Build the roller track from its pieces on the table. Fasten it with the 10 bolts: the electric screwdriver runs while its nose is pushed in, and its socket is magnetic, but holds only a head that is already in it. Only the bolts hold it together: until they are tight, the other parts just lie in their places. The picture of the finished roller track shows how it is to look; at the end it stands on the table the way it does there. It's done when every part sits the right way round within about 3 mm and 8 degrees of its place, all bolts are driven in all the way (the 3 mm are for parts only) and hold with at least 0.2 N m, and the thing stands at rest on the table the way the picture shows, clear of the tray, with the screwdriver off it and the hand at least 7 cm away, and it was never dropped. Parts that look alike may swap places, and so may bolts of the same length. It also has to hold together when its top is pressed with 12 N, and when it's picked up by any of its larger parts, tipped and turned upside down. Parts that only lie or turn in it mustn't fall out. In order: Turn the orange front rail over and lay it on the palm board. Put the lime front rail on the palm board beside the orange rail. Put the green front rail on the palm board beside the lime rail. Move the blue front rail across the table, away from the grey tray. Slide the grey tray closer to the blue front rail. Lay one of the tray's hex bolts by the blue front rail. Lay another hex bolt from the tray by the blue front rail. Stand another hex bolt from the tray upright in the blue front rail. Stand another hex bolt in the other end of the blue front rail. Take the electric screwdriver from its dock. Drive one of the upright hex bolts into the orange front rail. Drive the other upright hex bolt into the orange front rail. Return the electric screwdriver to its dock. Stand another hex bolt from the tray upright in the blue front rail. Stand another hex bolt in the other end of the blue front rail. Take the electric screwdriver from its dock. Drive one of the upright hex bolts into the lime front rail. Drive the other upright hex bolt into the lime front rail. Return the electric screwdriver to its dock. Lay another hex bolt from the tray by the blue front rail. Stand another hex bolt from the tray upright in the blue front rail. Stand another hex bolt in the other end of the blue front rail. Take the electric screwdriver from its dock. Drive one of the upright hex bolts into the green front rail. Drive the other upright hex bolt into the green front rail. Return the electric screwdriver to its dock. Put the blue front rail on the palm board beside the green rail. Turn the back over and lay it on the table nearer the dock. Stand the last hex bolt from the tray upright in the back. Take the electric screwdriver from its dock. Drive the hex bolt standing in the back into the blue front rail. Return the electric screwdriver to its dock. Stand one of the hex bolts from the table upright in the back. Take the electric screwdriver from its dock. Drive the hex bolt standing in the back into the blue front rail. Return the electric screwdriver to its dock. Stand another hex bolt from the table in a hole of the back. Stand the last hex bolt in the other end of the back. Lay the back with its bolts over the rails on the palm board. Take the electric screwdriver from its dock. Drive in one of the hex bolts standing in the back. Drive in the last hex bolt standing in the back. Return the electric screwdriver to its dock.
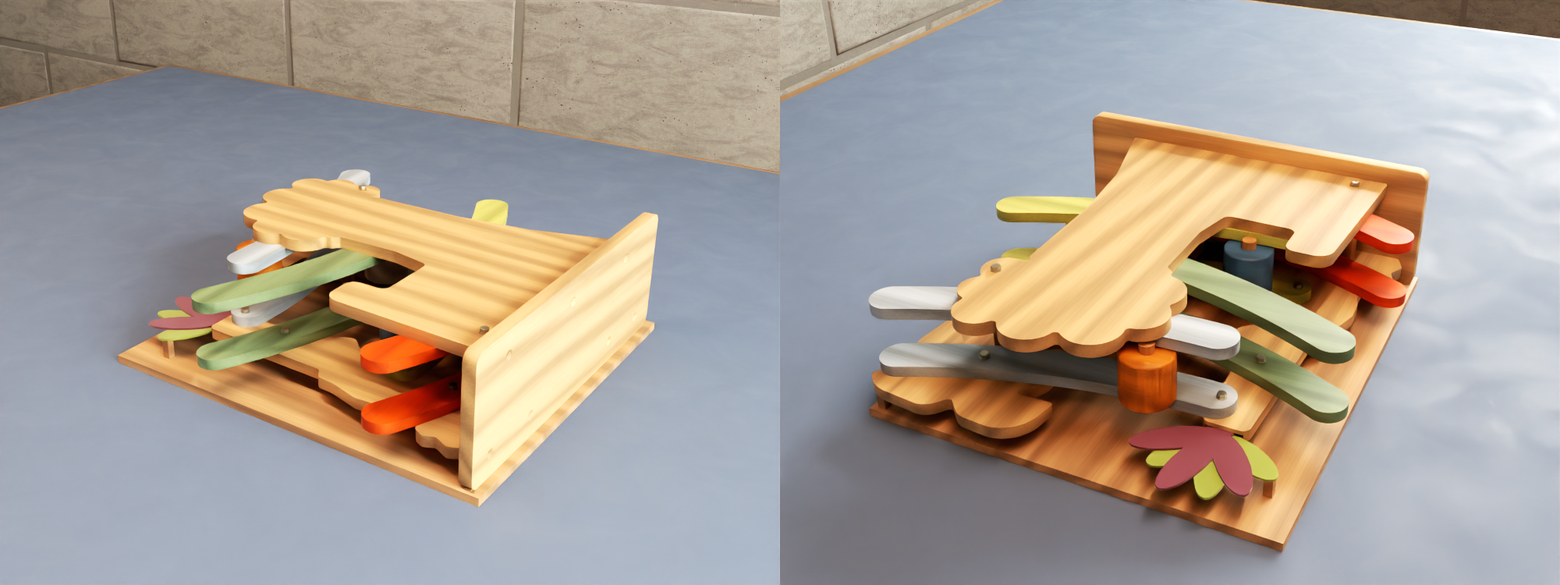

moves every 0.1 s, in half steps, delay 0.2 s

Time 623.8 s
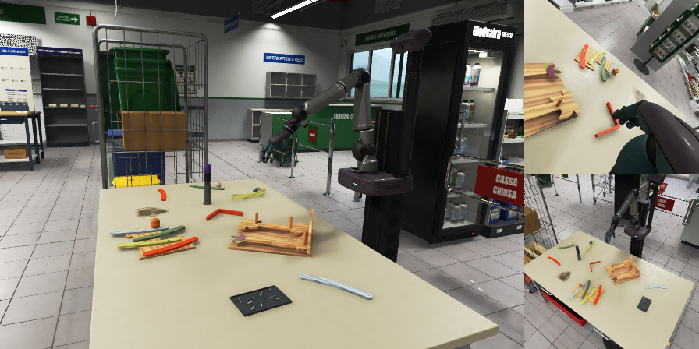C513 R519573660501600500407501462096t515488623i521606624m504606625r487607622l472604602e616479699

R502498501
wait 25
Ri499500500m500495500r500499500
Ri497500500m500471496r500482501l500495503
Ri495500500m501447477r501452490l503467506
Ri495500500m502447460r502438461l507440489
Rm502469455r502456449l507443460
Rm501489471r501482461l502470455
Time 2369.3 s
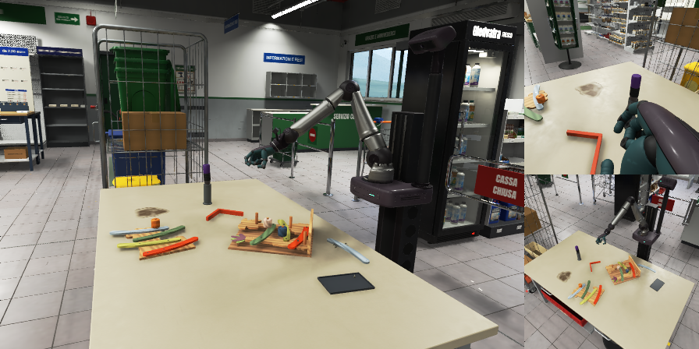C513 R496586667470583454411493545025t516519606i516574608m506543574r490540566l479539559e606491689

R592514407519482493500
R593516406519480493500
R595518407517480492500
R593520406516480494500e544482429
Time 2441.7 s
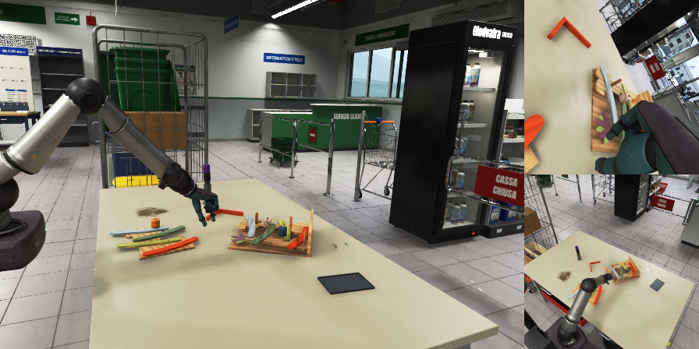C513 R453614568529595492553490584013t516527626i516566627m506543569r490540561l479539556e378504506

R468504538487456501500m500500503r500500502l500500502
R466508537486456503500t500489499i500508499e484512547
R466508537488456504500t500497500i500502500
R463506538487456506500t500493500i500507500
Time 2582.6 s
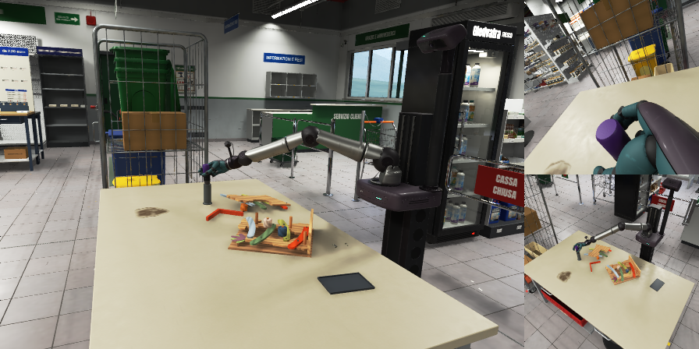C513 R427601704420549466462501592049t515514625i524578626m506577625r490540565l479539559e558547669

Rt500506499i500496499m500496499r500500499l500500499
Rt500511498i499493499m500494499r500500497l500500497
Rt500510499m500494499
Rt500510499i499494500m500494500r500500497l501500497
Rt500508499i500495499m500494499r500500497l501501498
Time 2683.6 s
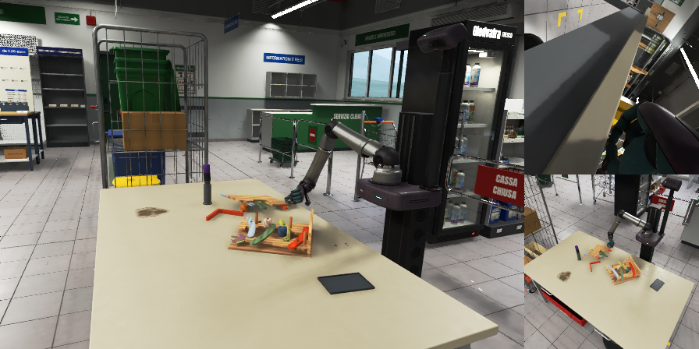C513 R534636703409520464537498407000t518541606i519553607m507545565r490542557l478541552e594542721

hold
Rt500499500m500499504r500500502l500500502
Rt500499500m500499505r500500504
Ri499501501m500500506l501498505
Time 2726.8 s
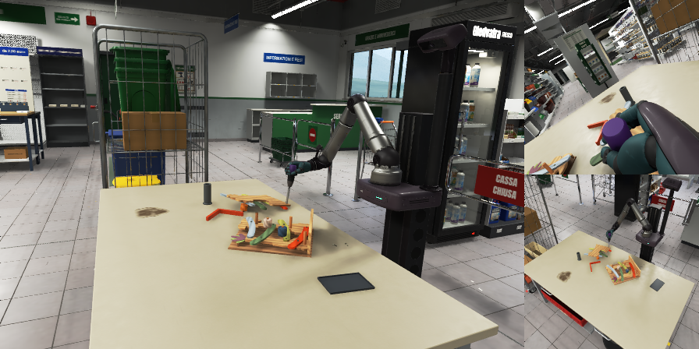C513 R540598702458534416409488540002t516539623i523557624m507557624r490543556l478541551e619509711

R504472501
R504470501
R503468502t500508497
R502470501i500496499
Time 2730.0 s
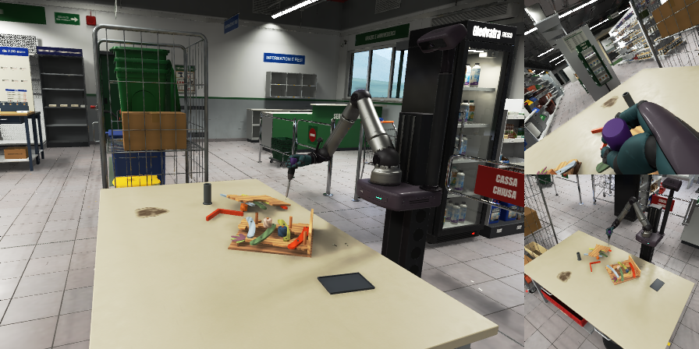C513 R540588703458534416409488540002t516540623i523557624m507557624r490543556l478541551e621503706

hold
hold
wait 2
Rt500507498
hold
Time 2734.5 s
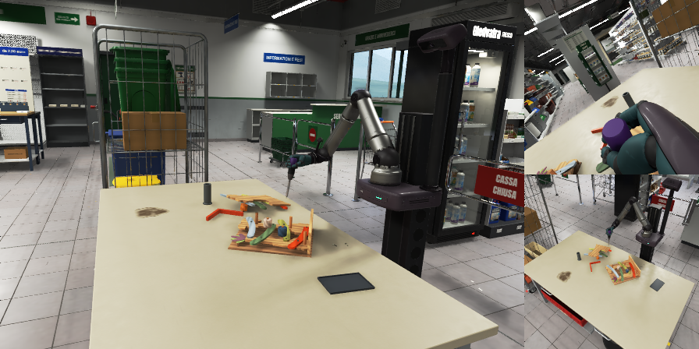C513 R540588703458534416409488540002t516540623i523557624m507557624r490543556l478541551e621503706

hold
R502496497
R500488493
R497480486
R494468470502498501500
R491460451502496501500
R486452426503492502500
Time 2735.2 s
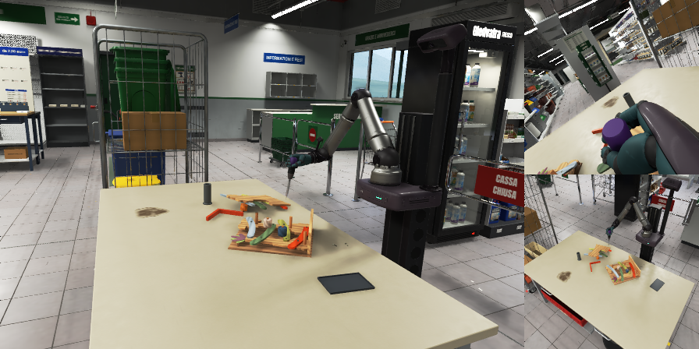C513 R540587701458534416409487540002t516540623i523557624m507557624r490543556l478541551e622501704

R479452407505490503500
R475458393506488502500
R473468384506486502500
R471476380506486502500
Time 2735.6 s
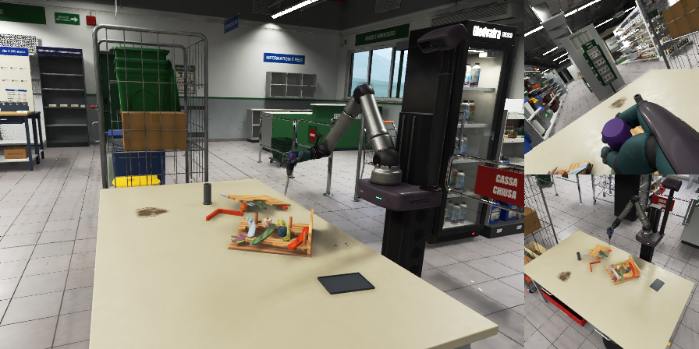C513 R537579689462535415408486535002t516540623i523557624m507556624r490543556l478541551e622495695

R467484380506486502500
R465488379506486502500
R464490376506484499500
R465488374506484499500
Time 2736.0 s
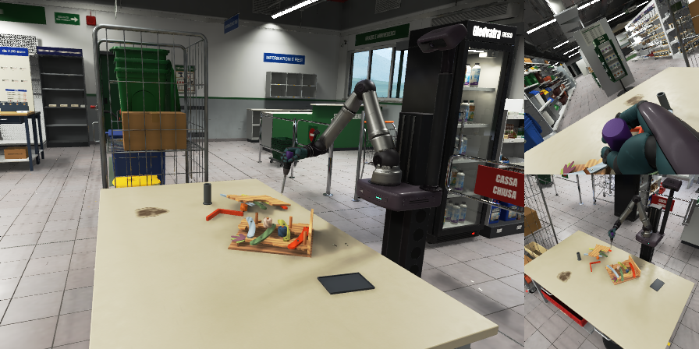C513 R531576668469538413405484527002t516540623i523557624m507556624r490543556l478541551e619492687

R467486375506484499500
R463490378506482499500
R459494380506482499500
R457498380506482499500
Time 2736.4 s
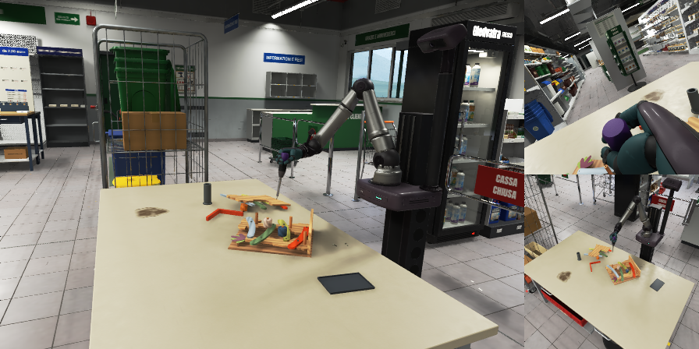C513 R525574647478541411403484517002t516540623i523557624m507556624r490543556l478541551e615491682

R457498380507482497500
R453496378505480496500
R449496381505480496500
R445498383505480496500
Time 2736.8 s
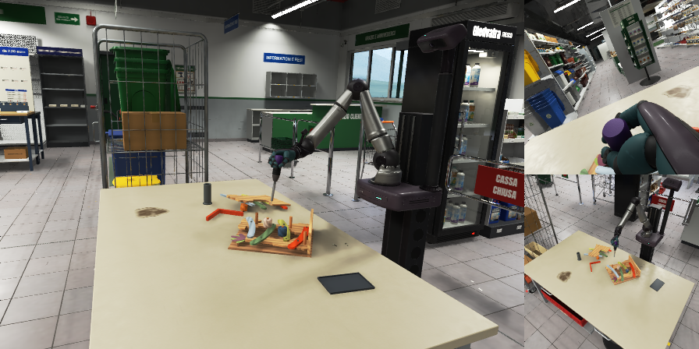C513 R517574626489544411401485505002t516540623i523557624m507556624r490543556l478541551e606493680

R446500386505480496500
R450500383505478496500
R453500383506476494500
R453502385504474493500
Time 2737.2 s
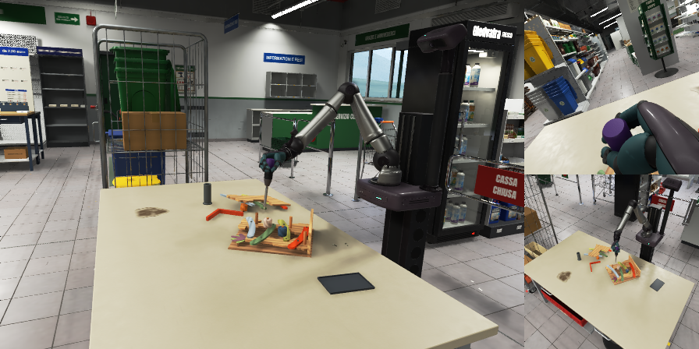C513 R508575605502546411401488492002t516540623i523557624m507556624r490543556l478541551e594499676

R453508393504474493500
R457518405504474493500
R463526418504476493500
R470534437503480495500
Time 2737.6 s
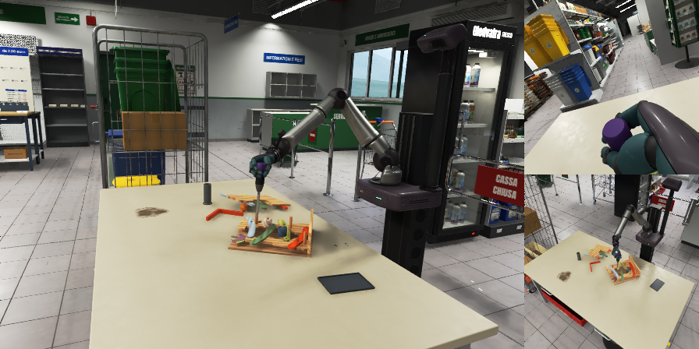C513 R500576586518548414403493476002t516540623i523557624m507556624r490543556l478541551e581507667

R478536454502484497500
R484534473502490497500
R490528486501494498500
R496518495
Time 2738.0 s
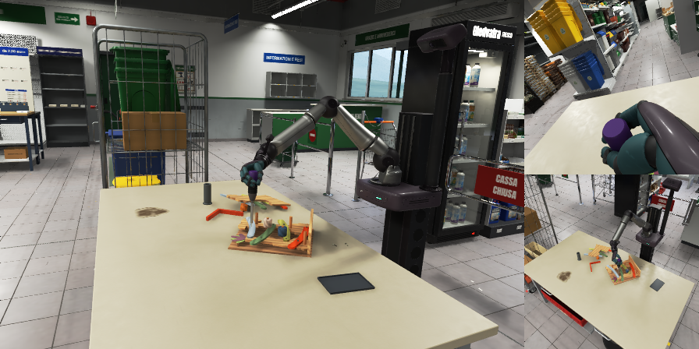C513 R496581575529548417407496465002t516540623i523557624m507556624r490543556l478541551e574513661

R499510502
R501502503
R501500503
hold
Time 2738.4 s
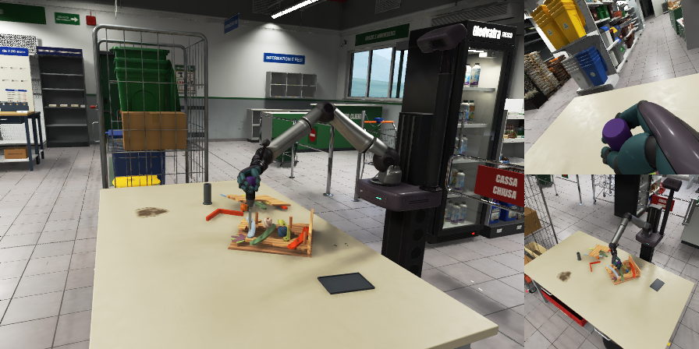C513 R494586574532548418408497462002t516540623i523557624m507556624r490543556l478541551e570517660

hold
hold
hold
hold
hold
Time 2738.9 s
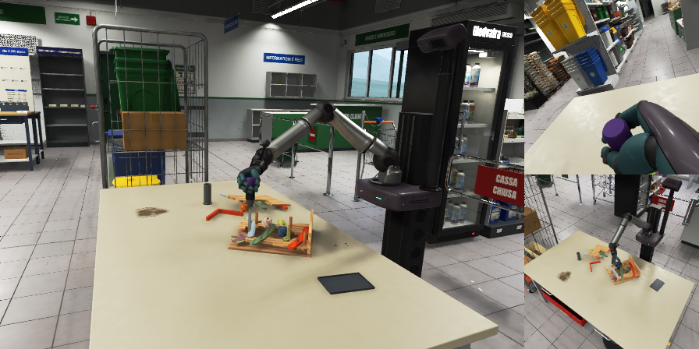C513 R494586574532548418407497462002t516540623i523557624m507556624r490543556l478541551e570518660

hold
hold
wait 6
R505500503502500501500
R507504507
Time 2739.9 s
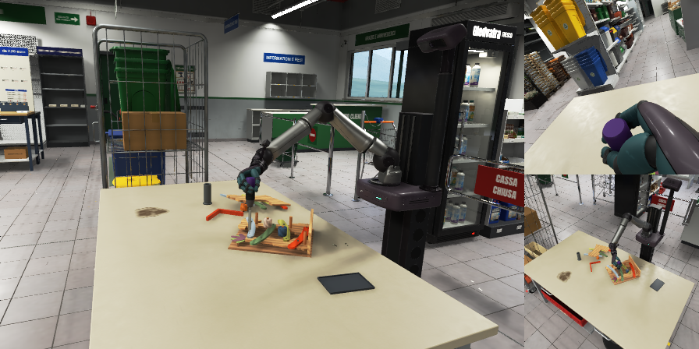C513 R494586574532548418407497462002t516540623i523557624m507556624r490543556l478541551e570518660

R507506507
R504506505502500501500
hold
hold
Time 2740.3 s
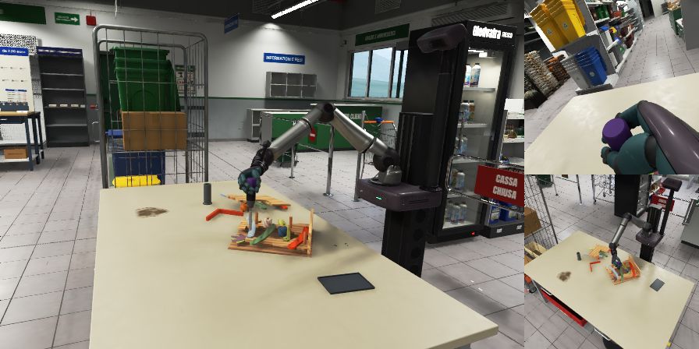C513 R495587575532549419407497462002t516540623i523557624m507556624r490543556l478541551e570518660

hold
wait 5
R502500504
R502502504
R502508504
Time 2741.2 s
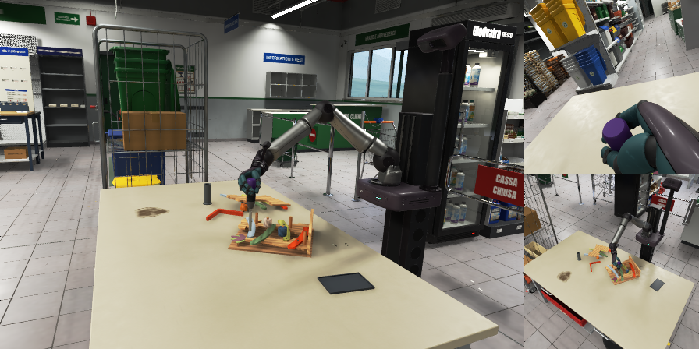C513 R495588575532549419407497462002t516540623i523557624m507556624r490543556l478541551e570518660

R501512503
hold
hold
R502498501
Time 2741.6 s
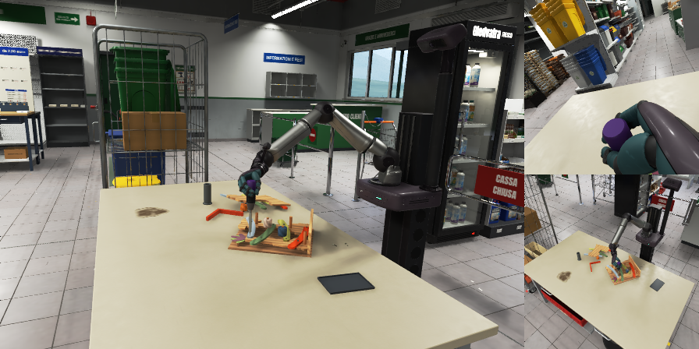C513 R495590575532549419407497462002t516540623i523557624m507556624r490543556l478541551e569519661

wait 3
R502500501t502514495i499493497m499495498
R502504501t503519492i498490496m499492496
R502508501t502519492
R503508502
R503510502
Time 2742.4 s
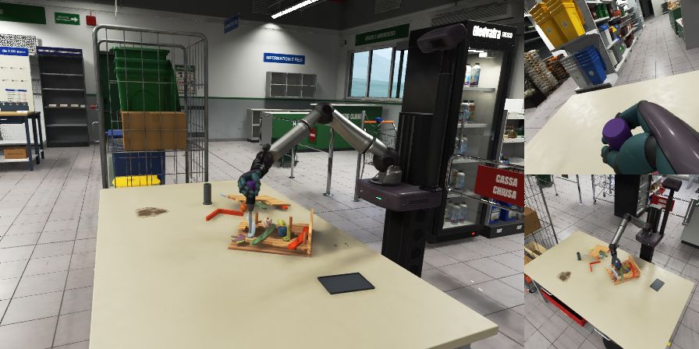C513 R495591575532549419407497462000t516542622i523556623m506556624r490543556l478541551e569520661

R503510502m499492496
R502514501
R503512499
R503508499t501517493m500492496
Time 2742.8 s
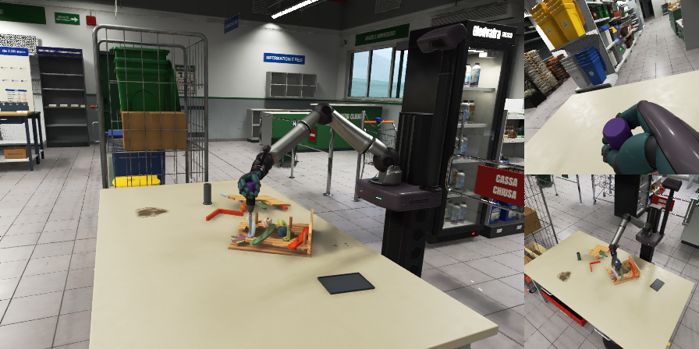C513 R495592575531549419408497462000t517542622i522556623m506556624r490543556l478541551e568520661

hold
hold
Rt500517493
hold
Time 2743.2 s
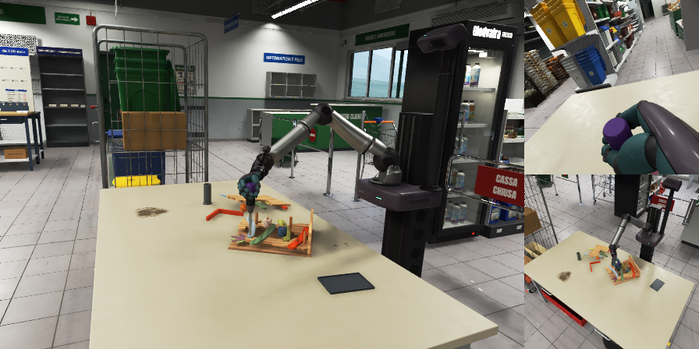C513 R495592575531550419408496462000t517542622i522556623m507555624r490543556l478541551e568521661

R504508501
hold
hold
hold
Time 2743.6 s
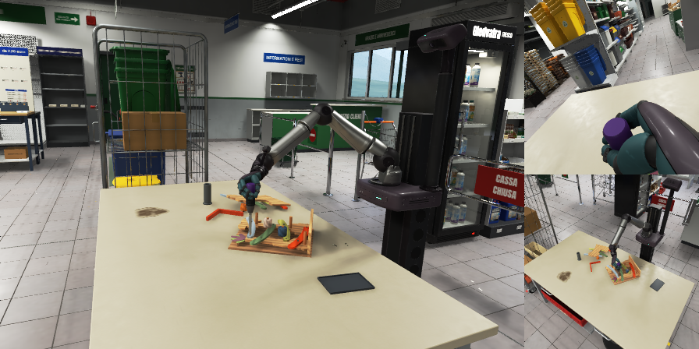C513 R495593575531550419408496462000t517542622i522556623m507555624r490543556l478541551e568521661

hold
hold
hold
R503508502
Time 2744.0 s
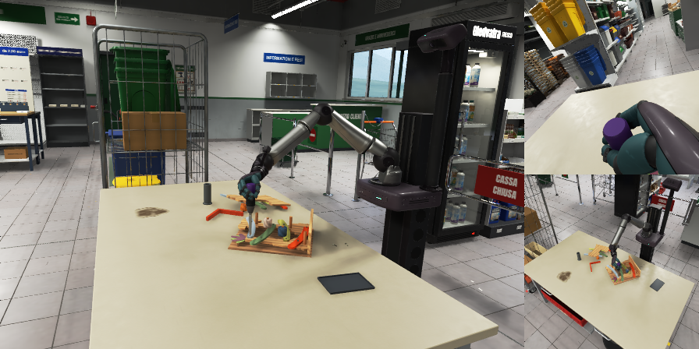C513 R495593575531550419408496462000t517542622i522556623m507555624r490543556l478541551e568521661

Rt499517493
hold
hold
hold
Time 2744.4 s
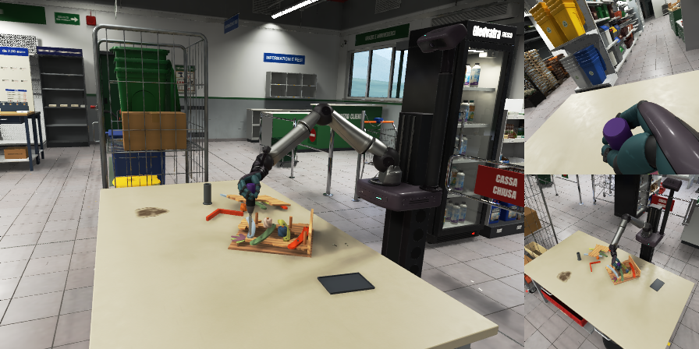C513 R495593575531550419408496462000t516542622i522556623m507555624r490543556l478541551e568521661

R503508499
Ri499492497
hold
hold
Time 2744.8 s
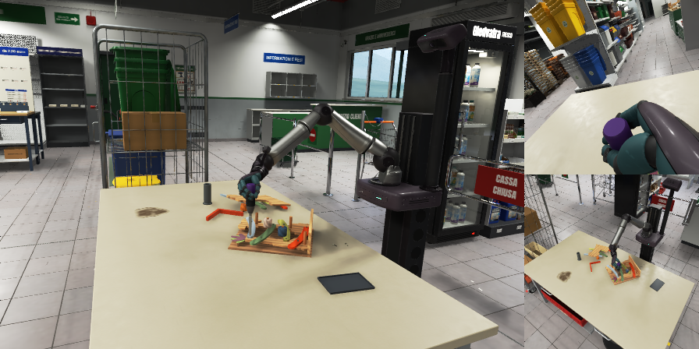C513 R495593575531550419408497462000t516542622i522556623m507555624r490543556l478541551e568521661

hold
hold
hold
hold
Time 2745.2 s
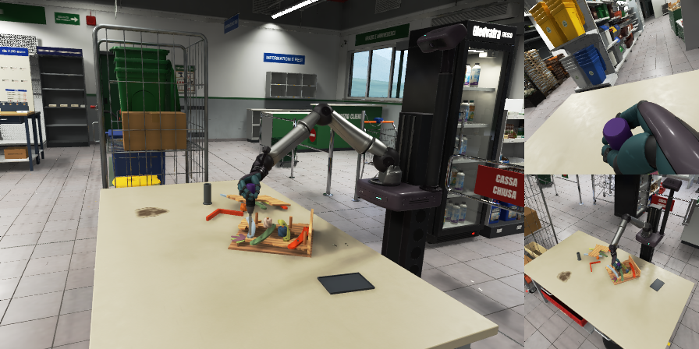C513 R495593575531550419408497462000t516542622i522555623m507555624r490543556l478541551e568521661

R504508501
hold
hold
hold
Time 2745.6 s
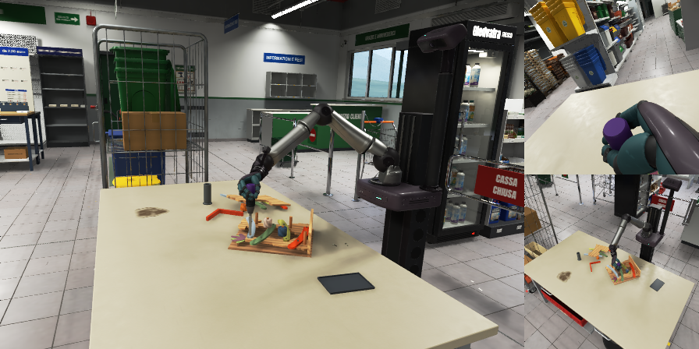C513 R495593575531550419408497462000t516542622i522555623m507555624r490543556l478541551e568521661

Ri499493498
Rt499516493
hold
Ri499492497
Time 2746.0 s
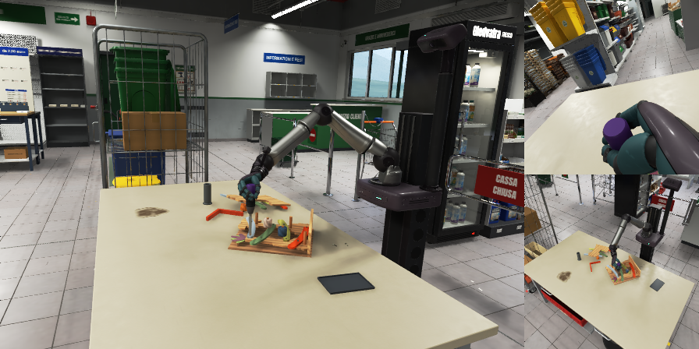C513 R495593575531550419408497462000t516542622i522556623m507555624r490543556l478541551e568521661

R502508501
hold
Rm499492496
R504506501i499493498
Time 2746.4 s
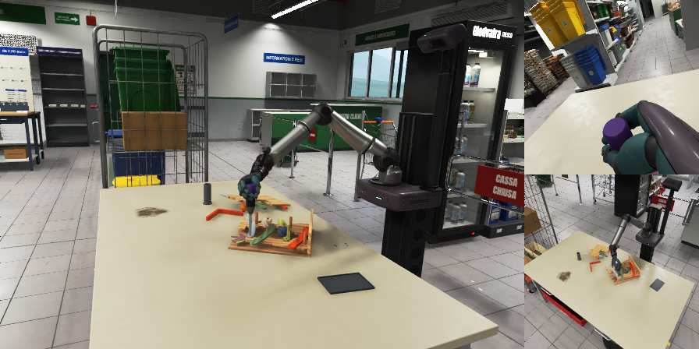C513 R495594575531550419408497462000t516542622i523555623m507555623r490543556l478541551e568521661

Rt498516494
hold
hold
R502508501t499517493
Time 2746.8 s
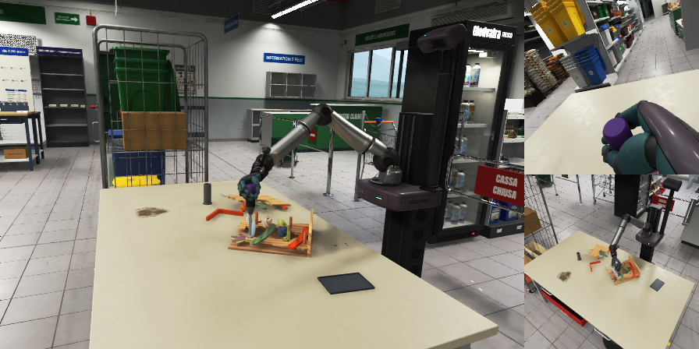C513 R495594575531550419408497462000t516541622i523556623m507555623r490543556l478541551e568521661

hold
hold
hold
hold
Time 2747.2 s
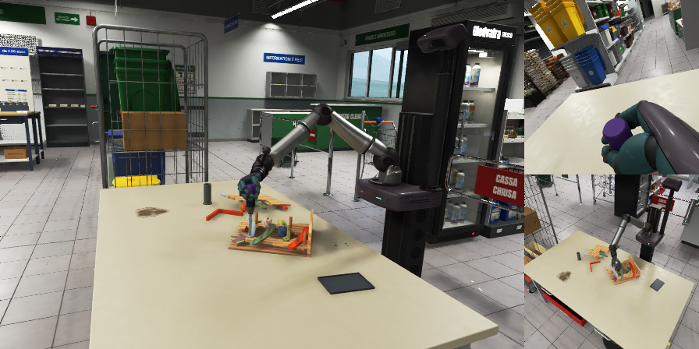C513 R495594575531550419408497462000t516542622i523556623m506555623r490543556l478541551e568521661

hold
hold
hold
hold
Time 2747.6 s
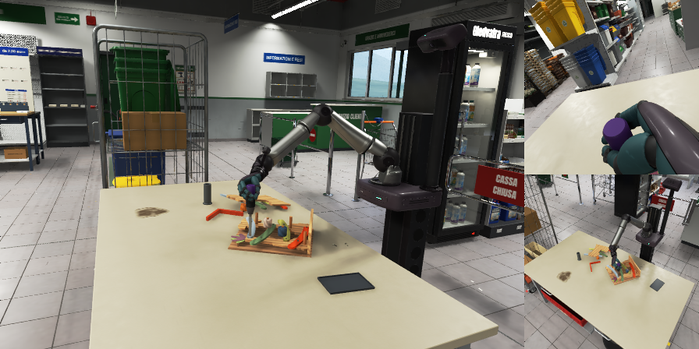C513 R495594575531550419408497462000t516542622i523556623m506555623r490543556l478541551e568521661

hold
R503508502
hold
hold
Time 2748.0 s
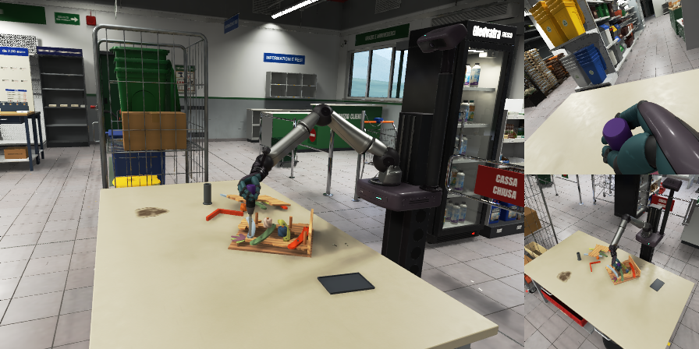C513 R495594575532550419408497462000t516541622i523556623m506554624r490543556l478541551e568521661

R502506501
hold
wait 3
Rt500517493e481572605
Rt499516494i498493498m499494496
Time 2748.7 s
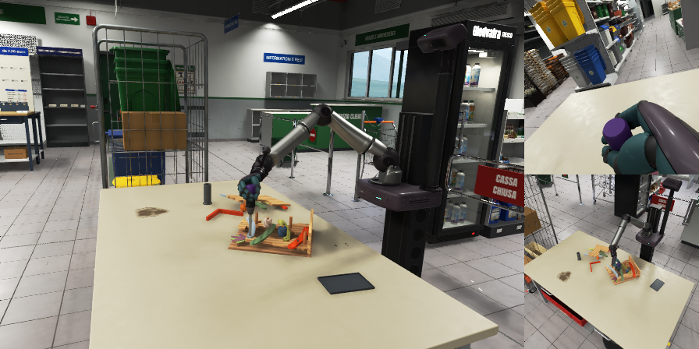C513 R495594575532550419408497462000t516541622i523556623m506554624r490543556l478541551e568521661

R499502504t499513495i499495498m499495497
R497498505t498511496m499496497
R500498500t497509497i499496499m500496498
R502496501t497508498
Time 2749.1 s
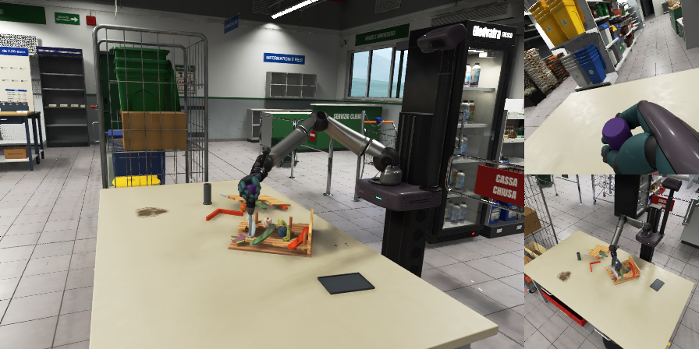C513 R495594575532550419408497462000t516541622i523556624m506555624r490543556l478541551e566529673

R502494504t497507498i499496499
R502494504m499497498
R503492502
R503490499i499496499
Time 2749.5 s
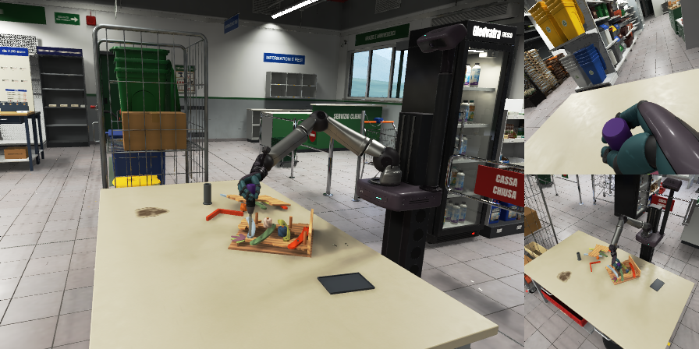C513 R495593575532549419407497462001t516540623i523557624m507556624r490543556l478541551e566529674

R503486499t498507497
R502486501
R502486501
Ri500497499
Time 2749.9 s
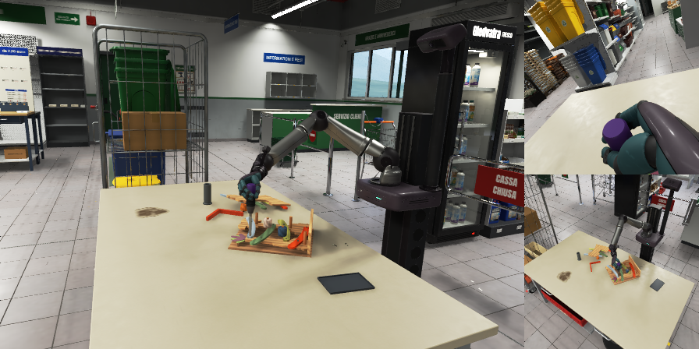C513 R495592575532549419407497462002t515540623i523557624m506556624r490543556l478541551e567528674

Rt498507498
hold
hold
hold
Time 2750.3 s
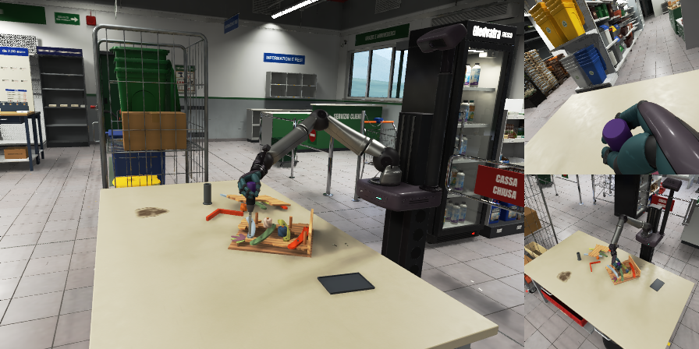C513 R495591575532549419407497462002t515539623i523557624m506556624r490543556l478541551e567528674

Rt499508497
hold
hold
Rt499507498
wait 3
Rm500497499
Rt500508498
hold
Ri499497499
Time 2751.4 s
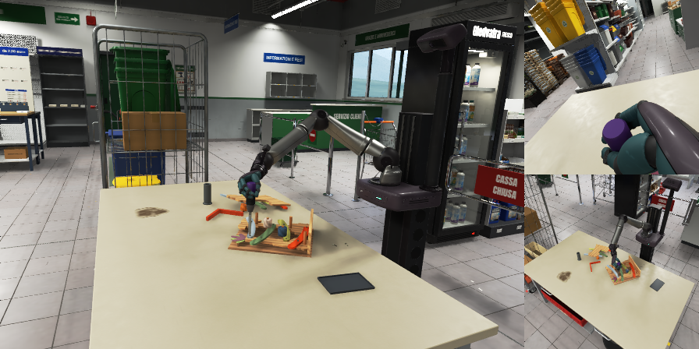C513 R495591575532549419407497462002t515539623i523557624m506556624r490543556l478541551e567528674

hold
hold
hold
Rt500508497
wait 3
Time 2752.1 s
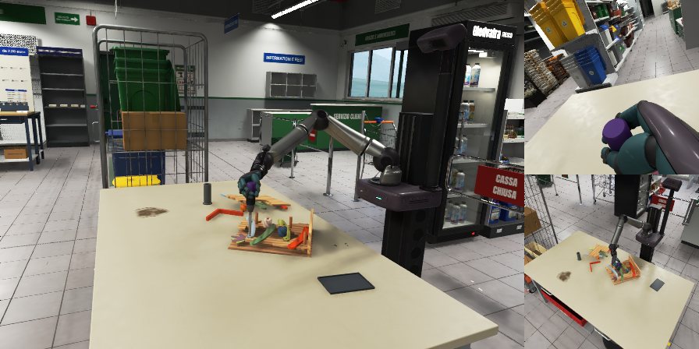C513 R495591575532549419407497462002t516540623i523557624m506556624r490543556l478541551e567528674

hold
hold
Rm500497498
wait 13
R501492506
R500486512501502498500
R489472524505508496500
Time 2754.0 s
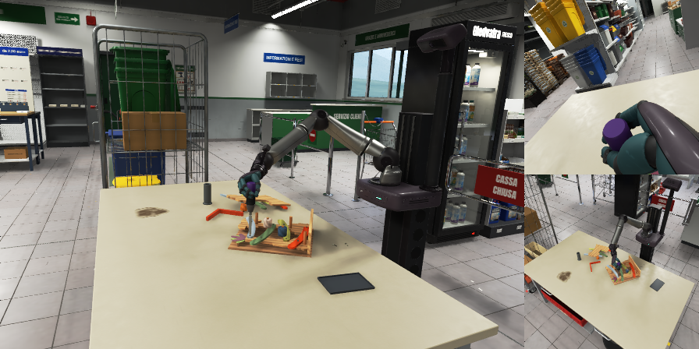C513 R495591575532549419408497462001t516540623i523557624m507556624r490543556l478541551e567528674

R476456540507516493500
R460444557510524492500
R447442577512532489500m499497498
R438450591513536487500
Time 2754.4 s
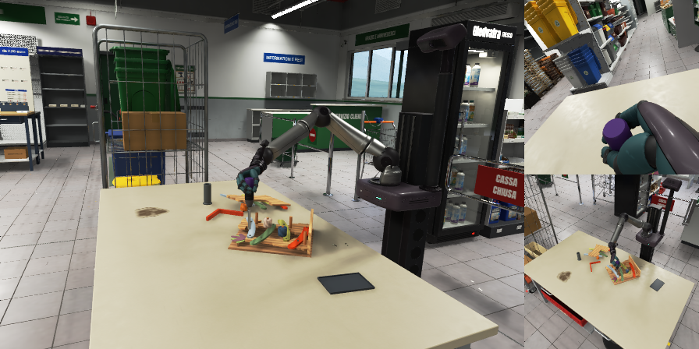C513 R491585581527551418405502469001t516540623i523557624m507556624r490543556l478541551e571521673

R437458600513538487500
R436470604512538489500
R433474609510540492500
R434480612510540492500
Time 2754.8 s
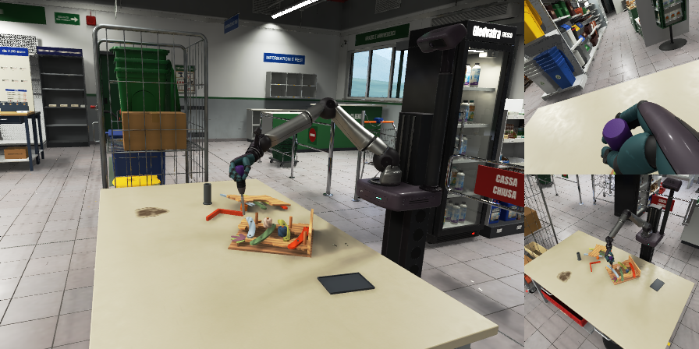C513 R480578597514555418401511491002t516540623i523557624m506556624r490543556l478541551e576513670

R436482611509540494500
R441484607508538496500
R440484606507538497500
R441482607507538497500
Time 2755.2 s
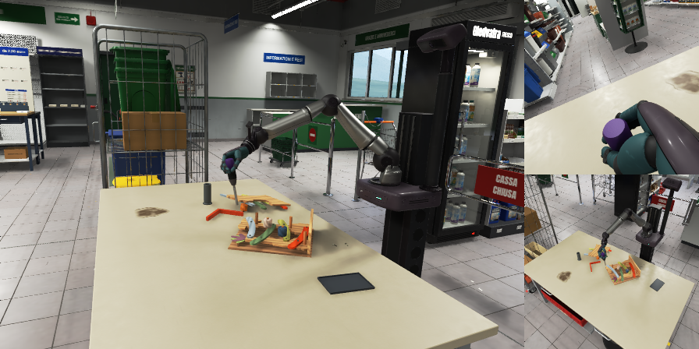C513 R467576616497559419402515515002t516540623i523557624m506556624r490543556l478541551e578510668

R444482611507538497500
R447482613506540499500
R449484615504540501500
R447486613505540503500
